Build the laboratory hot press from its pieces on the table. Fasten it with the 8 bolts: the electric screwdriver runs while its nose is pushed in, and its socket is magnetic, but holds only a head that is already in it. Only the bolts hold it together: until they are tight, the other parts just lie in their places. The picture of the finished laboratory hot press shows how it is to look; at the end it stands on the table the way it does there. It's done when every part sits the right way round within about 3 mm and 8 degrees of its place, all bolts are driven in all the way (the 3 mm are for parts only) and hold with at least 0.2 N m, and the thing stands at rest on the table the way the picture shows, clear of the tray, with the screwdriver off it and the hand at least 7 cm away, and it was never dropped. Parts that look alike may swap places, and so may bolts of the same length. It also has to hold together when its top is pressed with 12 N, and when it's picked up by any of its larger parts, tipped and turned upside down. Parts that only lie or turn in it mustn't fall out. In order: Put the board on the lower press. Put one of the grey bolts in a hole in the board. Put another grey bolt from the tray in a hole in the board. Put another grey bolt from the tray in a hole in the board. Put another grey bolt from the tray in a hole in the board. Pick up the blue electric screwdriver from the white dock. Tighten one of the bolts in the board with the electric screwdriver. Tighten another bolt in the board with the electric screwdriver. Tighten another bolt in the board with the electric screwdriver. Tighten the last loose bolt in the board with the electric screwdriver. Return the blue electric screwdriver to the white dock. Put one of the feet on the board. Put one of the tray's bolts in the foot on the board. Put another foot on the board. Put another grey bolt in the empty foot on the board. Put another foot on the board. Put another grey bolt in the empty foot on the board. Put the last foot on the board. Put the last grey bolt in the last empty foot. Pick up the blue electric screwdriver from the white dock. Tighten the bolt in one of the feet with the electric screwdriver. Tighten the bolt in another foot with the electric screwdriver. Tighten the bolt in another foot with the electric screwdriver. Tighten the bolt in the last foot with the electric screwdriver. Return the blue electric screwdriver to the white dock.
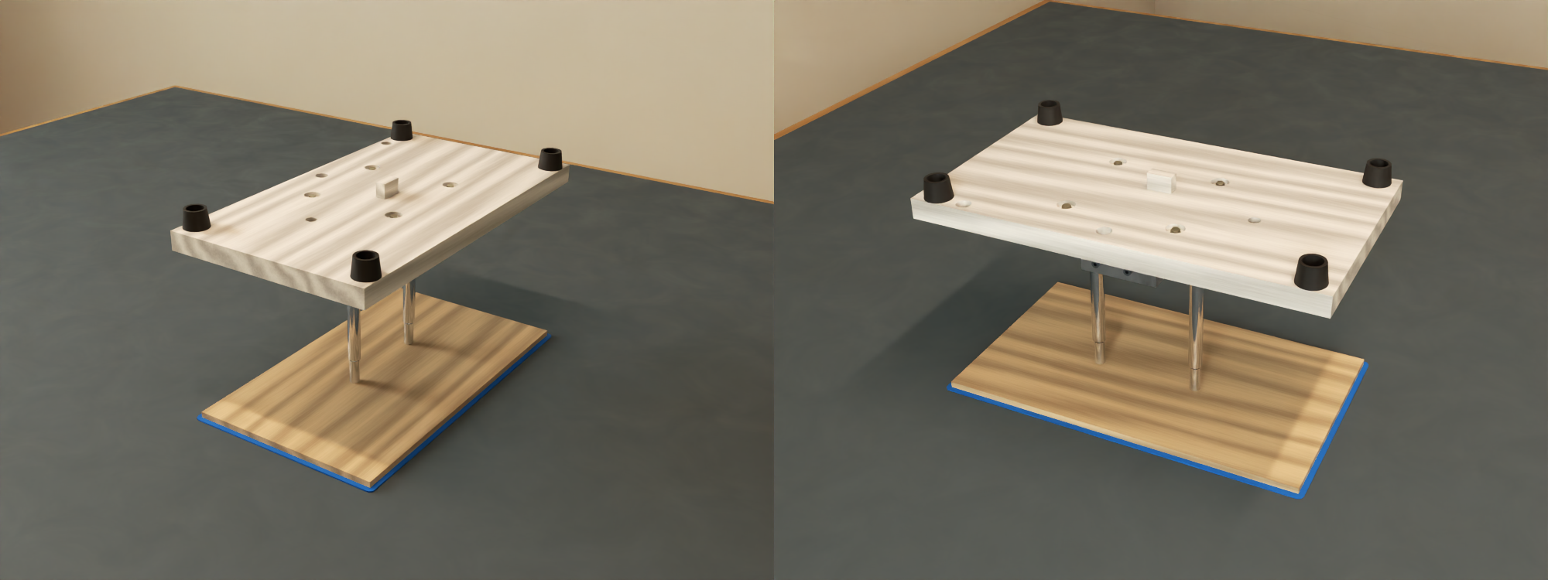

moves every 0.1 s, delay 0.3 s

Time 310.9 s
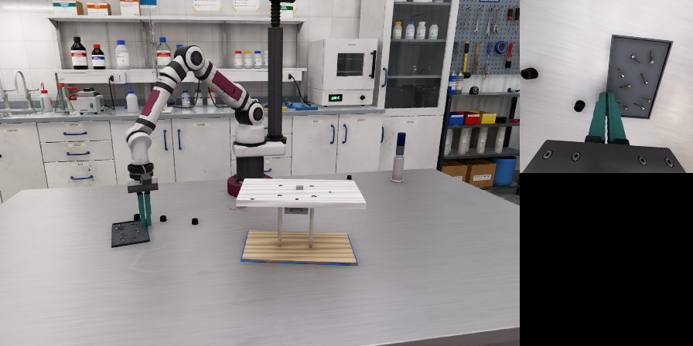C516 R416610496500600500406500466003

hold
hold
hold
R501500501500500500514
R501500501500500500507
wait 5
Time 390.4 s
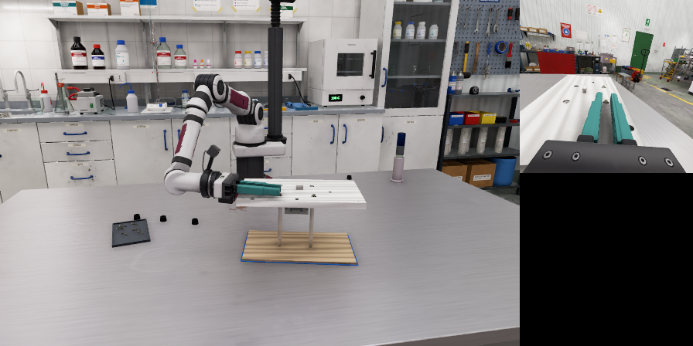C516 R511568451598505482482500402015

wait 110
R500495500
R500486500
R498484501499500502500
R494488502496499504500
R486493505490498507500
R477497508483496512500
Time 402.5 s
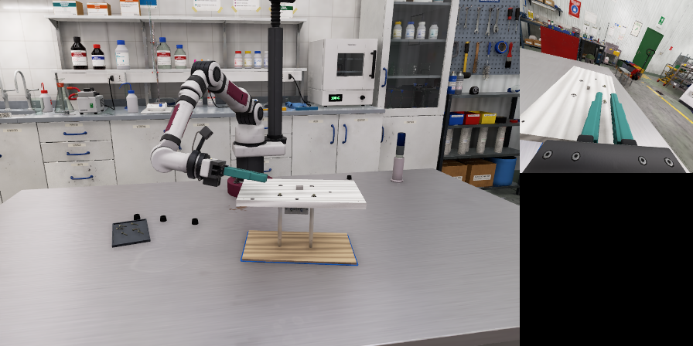C516 R501562455597519484489474404015

R462500512476486519497
R463500512477484519500
R463501512477483519500
R462501512478482519500
R463500513479481519500
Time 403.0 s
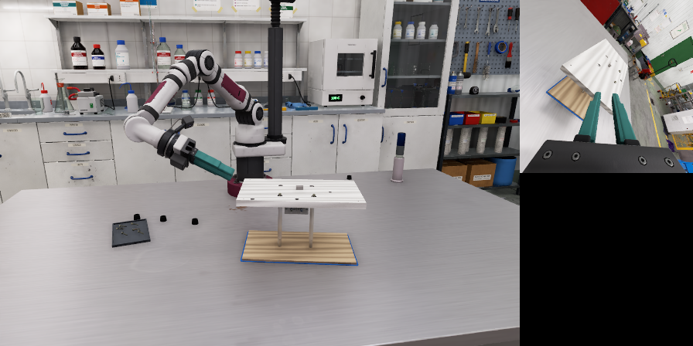C516 R480562462588547488525436427020

R463500513480479519500
R463501513481478519500
R462502512482477519500
R462504512483476519500
R462511513485476519500
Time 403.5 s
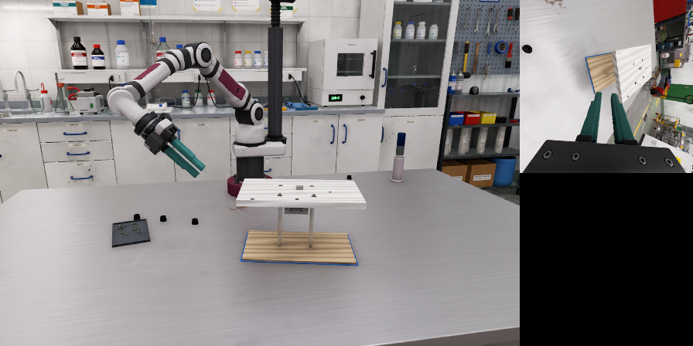C516 R460562469570571491566430472017

R462520513486475519500
R462529512487474518500
R462537512489473518500
R462541513490473519500
R462542513491473519500
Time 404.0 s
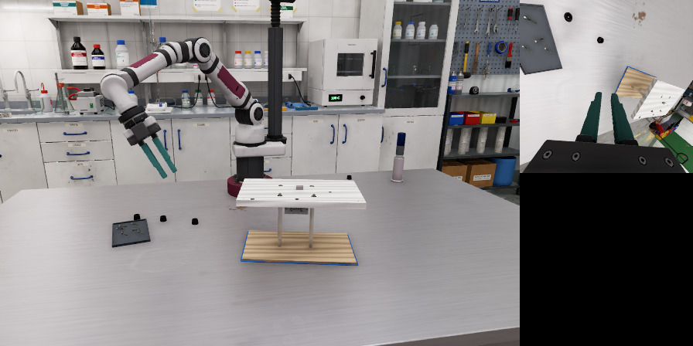C516 R439567476546588492586457526017

R465542512493475517500
R471542510495478515500
R479540507497484511500
R489535503498492506500
R496526500499497503500
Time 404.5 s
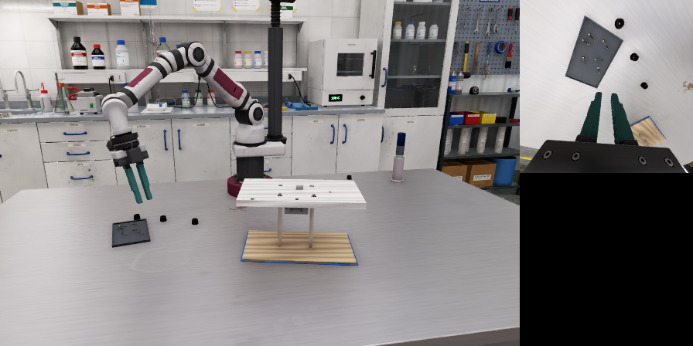C516 R418591483519598492567493574017

R499515500
R500507500
R501503500500500501500
hold
hold
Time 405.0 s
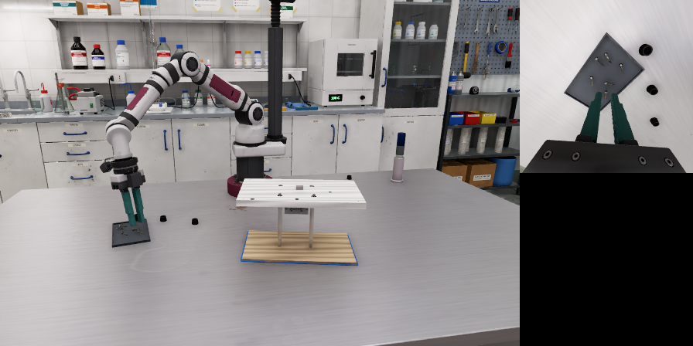C516 R413604484512599492558499581017

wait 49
R500500500500500500494
R499501500
R499503500
R500507500
R500511500
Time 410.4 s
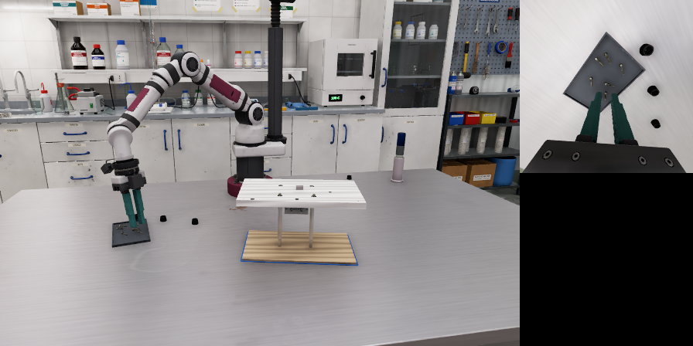C516 R414605484512599492558500581017

R500511500
R500508500
R500504500
hold
R500500500500500500489
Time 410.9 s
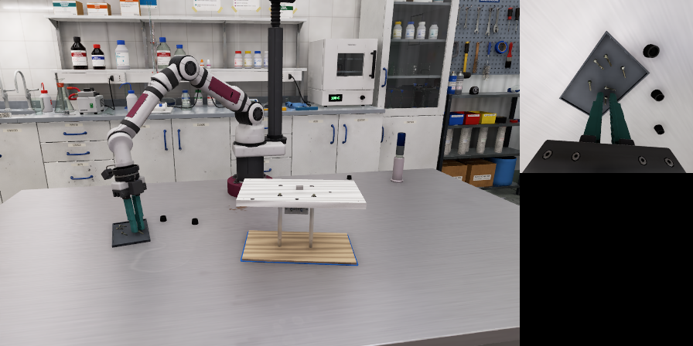C516 R414609484512599492558500581011

hold
hold
hold
hold
hold
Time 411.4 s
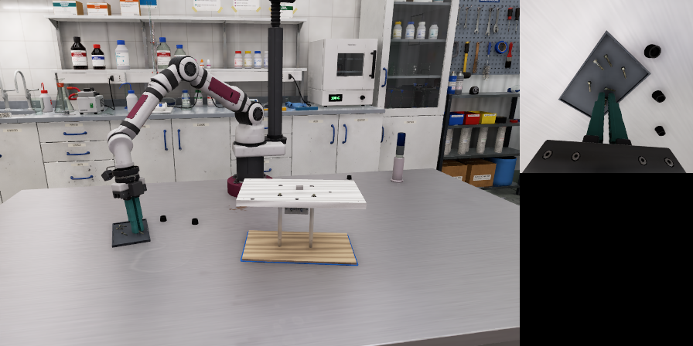C516 R413610484512599492558500581006

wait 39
R500497500
R500492500
R501479500500501500500
R505466500500503498500
R514457498501508495500
R523454496503514492500
R531454496504518489500
R536456495505521486500
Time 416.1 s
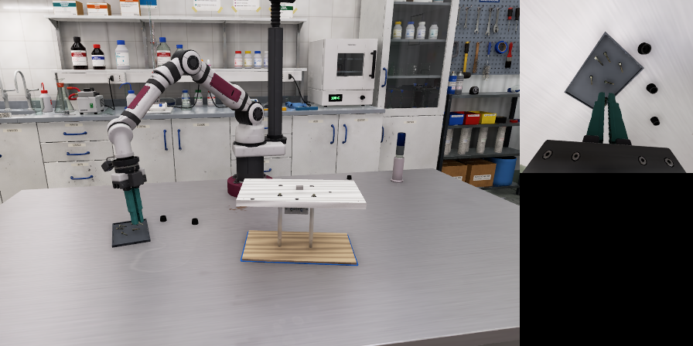C516 R414601484512599491560500580006

R540458495506523485500
R541458495507523485500
R542459495508524484500
R544461495510524483500
R547470494512525482500
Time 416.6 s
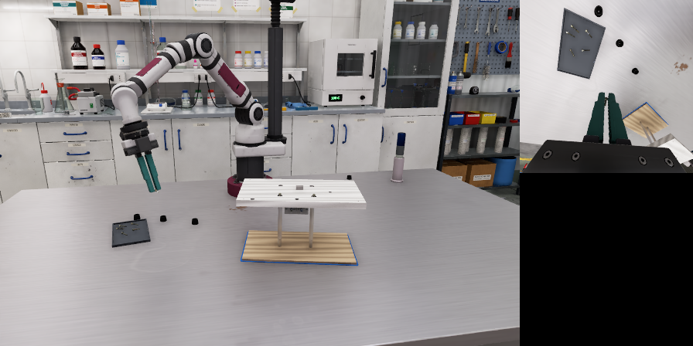C516 R431577482527596491582482554006

R549480493514526482500
R550490494515526482500
R550496495516525482500
R550499494518524482500
R549500494519524482500
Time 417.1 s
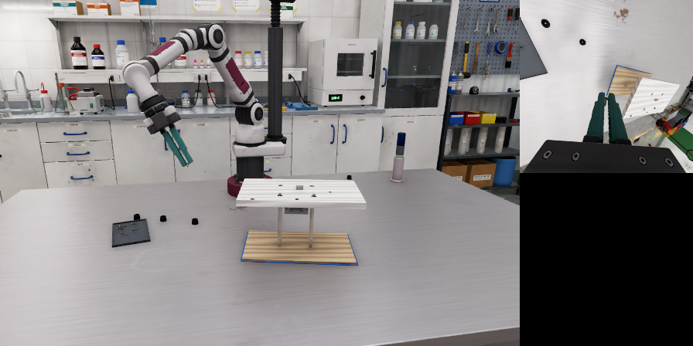C516 R455559479549587491587452507006

R548500494520523482500
R548500493521522482500
R549500493523521482500
R548499493524520482500
R548499493524518482500
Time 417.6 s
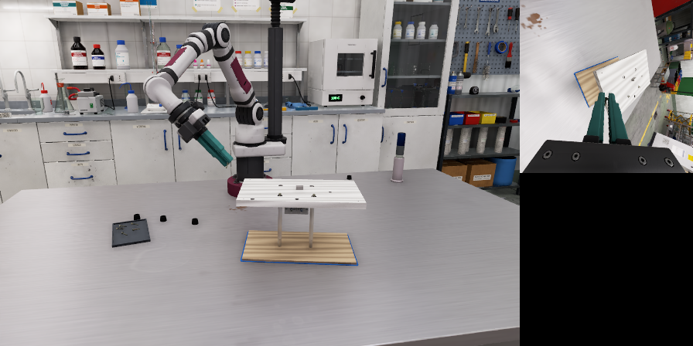C516 R482558475570571491559435452006

R548500493525517483500
R548500494526517483500
R547499494526516483500
R545499494525514484500
R541501495524511485500
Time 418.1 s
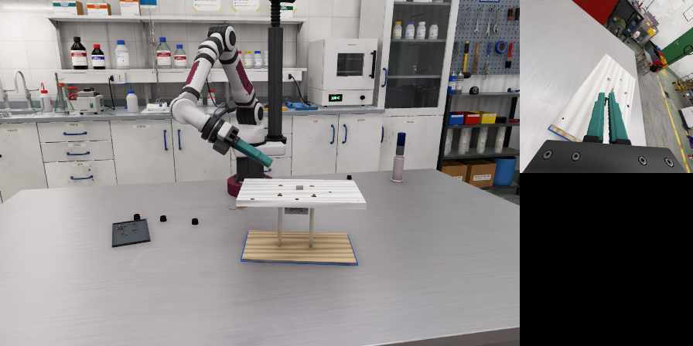C516 R508558471586550490517455412006

R529505496518508489500
R517509497511505493500
R508513498505503497500
R503515499
R501511500
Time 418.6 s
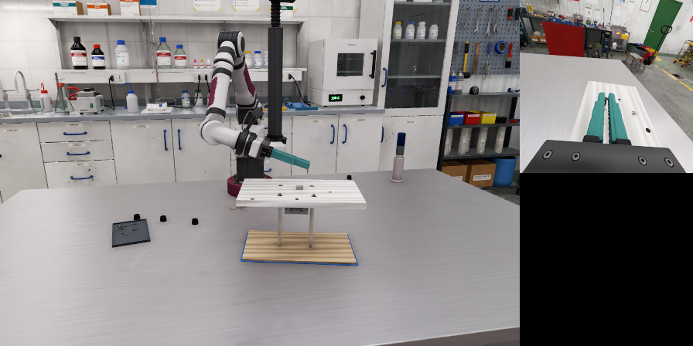C516 R531558469594531488489495401006

R500504500
hold
hold
hold
hold
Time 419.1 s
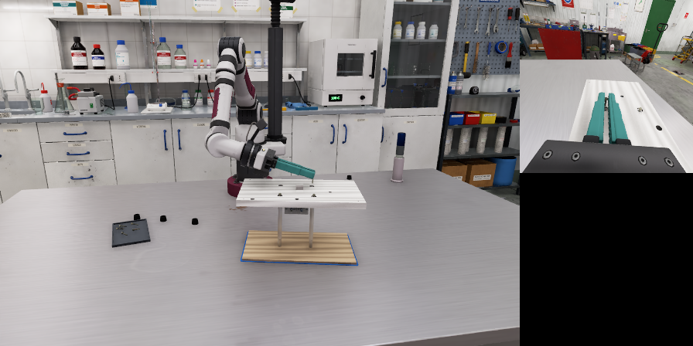C516 R533564468595529487486500401006

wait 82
R500501500
R500502500
R499502500
R499502500
R500503500
R500503500
R500503500
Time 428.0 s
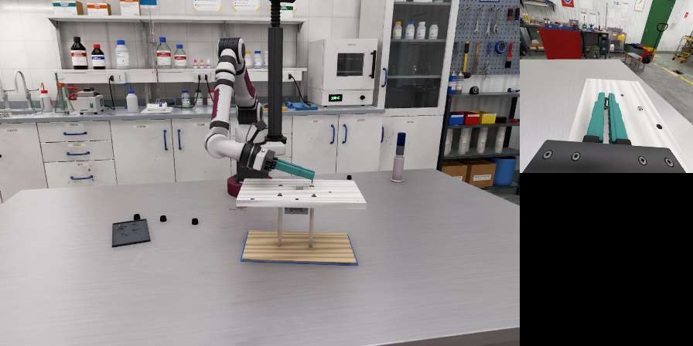C516 R533565468595529487486500401006

hold
R500502500
R500502500
hold
R500501500
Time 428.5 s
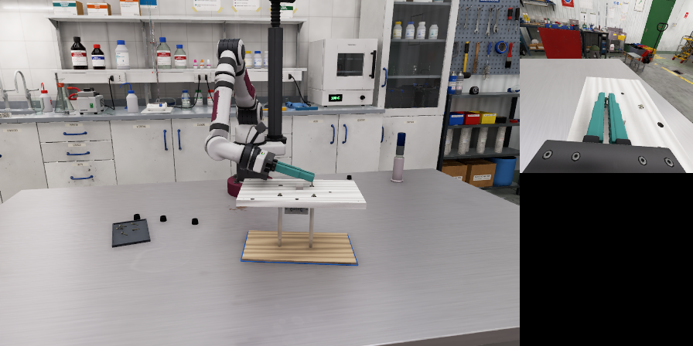C516 R533566468595529486486500401006

R500502500
R500502500
hold
R500501500
hold
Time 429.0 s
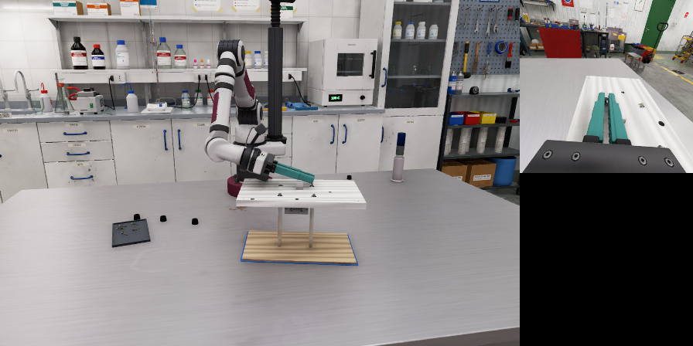C516 R533567468595529486486500401006

hold
hold
hold
hold
hold
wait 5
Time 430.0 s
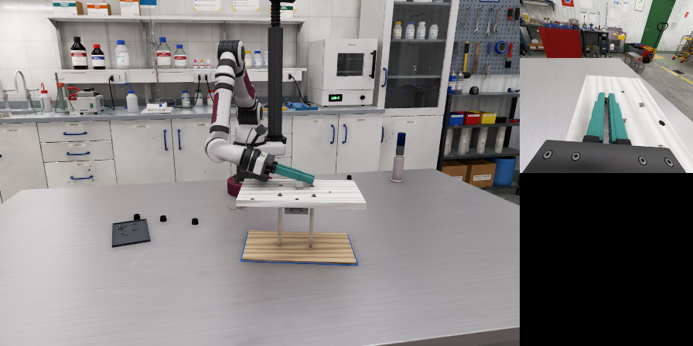C516 R533567468595529486486500401006

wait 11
R500501500
R500502500
R500503500
hold
hold
hold
hold
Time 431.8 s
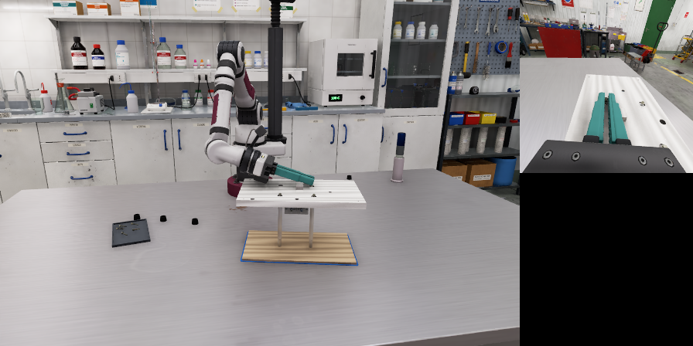C516 R533568468595529486486500401006

hold
hold
hold
R500500500500500500515
R500500500500500500509
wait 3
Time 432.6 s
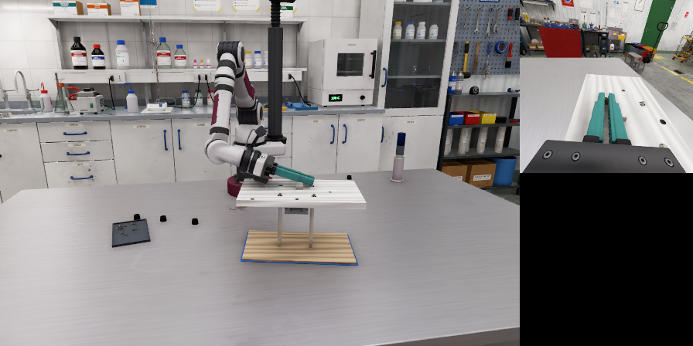C516 R533568468595529486486500401006

hold
hold
hold
hold
hold
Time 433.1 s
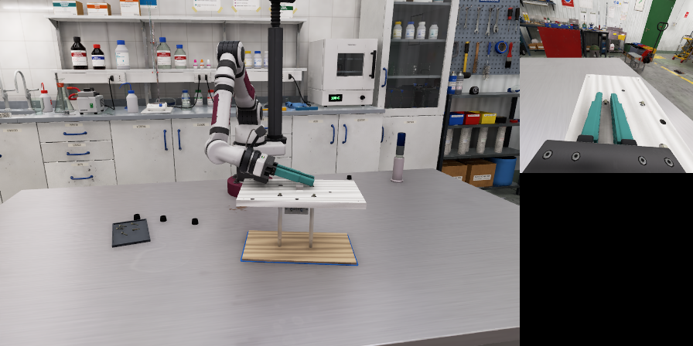C516 R533568468595529487486500401015

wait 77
R500496500
R500487500
R497483500499500500500
R492487501496498502500
R482493502490495505500
R470497502482492508500
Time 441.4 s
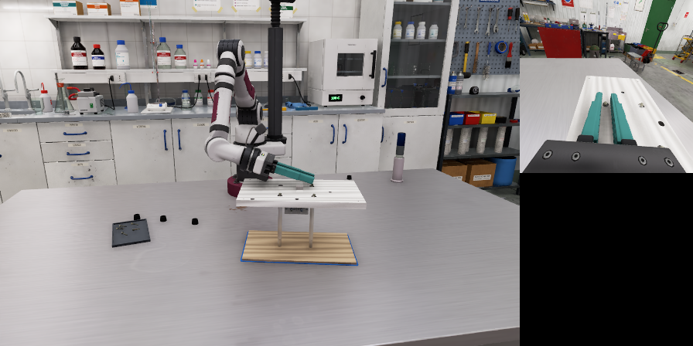C516 R533566468595529486486500401015

R460500503476490511500
R453501505474488514500
R451501505473486515505
R451501504473484515500
R451501505473483516500
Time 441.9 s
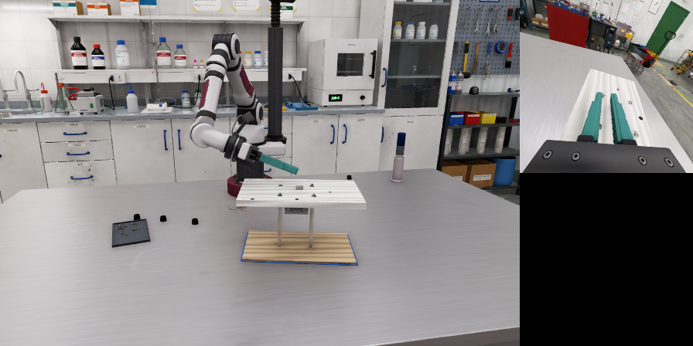C516 R520562469592537488497474403015

R450501505474483516497
R449501505476482516500
R449501505476481517500
R449500505477480517500
R448500505478479517500
